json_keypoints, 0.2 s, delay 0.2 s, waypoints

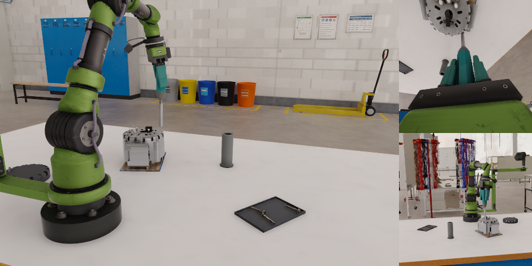R 472 25 273, 14 -12 -98, 77 63 3, 36. Camera -504 -452 383, 91 31 -26, 33 -94 1
{"arm": {"points": [456.0, 39.4, 390.7, 450.8, 7.3, 271.9, 493.8, 42.6, 273.5]}}

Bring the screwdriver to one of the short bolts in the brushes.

{"arm": {"points": [421.1, 48.5, 420.7, 419.6, 19.4, 302.0, 455.2, 48.7, 303.4]}}
